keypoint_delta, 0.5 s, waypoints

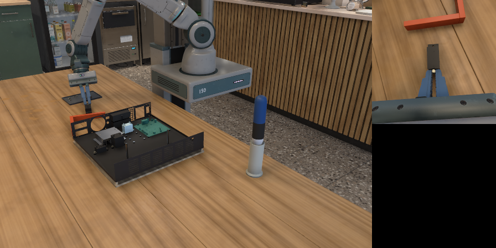R -407 519 1290, 20 88 -44, -94 5 -33, 6. Base. Camera 1304, 0 43 90, 100 0 0

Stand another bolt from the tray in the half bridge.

R499503501494500498505499502 B500500500
